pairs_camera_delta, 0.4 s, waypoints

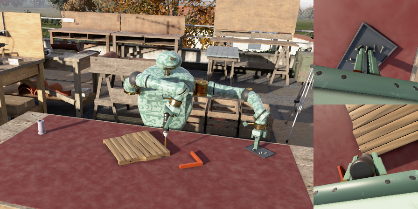R 49 111 1628, -39 90 20, -29 -32 90, 32. L 594 252 1763, -4 94 33, 59 -25 77, 7. Base. Camera 826, 3 -94 -33

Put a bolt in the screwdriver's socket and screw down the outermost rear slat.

R: position x=+0 y=+4 z=+1 rotation rx=+0.0 ry=+0.0 rz=+0.1 grip=-32 | L: position x=+1 y=+6 z=+2 rotation rx=-0.1 ry=+0.0 rz=+0.0 grip=+1 | base forward=+0 left=+0 turn_left=+0.0
